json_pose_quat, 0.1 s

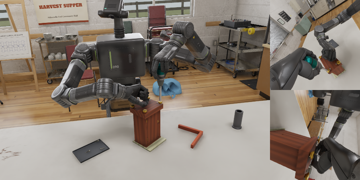R 473 85 202, 36 78 -50, -91 42 0, 0, tips 17 37 106, 18 57 108, 6 43 74, -10 40 66, -22 39 59. L 464 145 332, 3 -7 -100, -50 86 -7, 26, tips 16 -29 124, 23 -69 126, 7 -71 125, -10 -43 56, -22 -42 51. Base. Camera 1331 -71 654, -91 10 -40, 13 99 -5
{"right": {"position": [0.473, 0.085, 0.202], "rotation": [0.421, -0.469, 0.730, 0.267], "gripper": 0.000, "thumb": [0.017, 0.037, 0.106], "index": [0.018, 0.057, 0.108], "middle": [0.006, 0.043, 0.074], "ring": [-0.010, 0.040, 0.066], "little": [-0.022, 0.039, 0.059]}, "left": {"position": [0.464, 0.145, 0.332], "rotation": [0.006, -0.261, 0.965, -0.037], "gripper": 0.026, "thumb": [0.016, -0.029, 0.124], "index": [0.023, -0.069, 0.126], "middle": [0.007, -0.071, 0.125], "ring": [-0.010, -0.043, 0.056], "little": [-0.022, -0.042, 0.051]}, "base": [0.000, 0.000, 0.000]}

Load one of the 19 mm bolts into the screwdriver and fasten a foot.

{"right": {"position": [0.474, 0.086, 0.202], "thumb": [0.018, 0.038, 0.106], "index": [0.018, 0.056, 0.108], "little": [-0.021, 0.040, 0.059]}, "left": {"position": [0.465, 0.145, 0.332], "rotation": [0.005, -0.261, 0.965, -0.037], "gripper": 0.011, "thumb": [0.017, -0.057, 0.113], "index": [0.021, -0.055, 0.121], "middle": [0.006, -0.055, 0.119], "ring": [-0.010, -0.043, 0.057], "little": [-0.022, -0.041, 0.051]}}
